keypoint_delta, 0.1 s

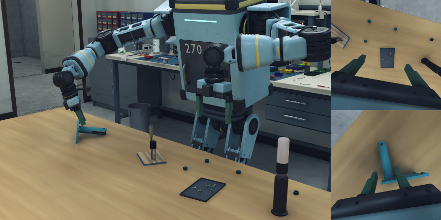R -381 576 1916, 34 94 6, 18 0 -98, 48. L 156 419 1422, 0 100 0, 70 0 -71, 110. Base. Camera 650, 0 27 96, 100 1 0

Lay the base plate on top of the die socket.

R501503500502499495500499504 L500500500500500500500500500 B500500500
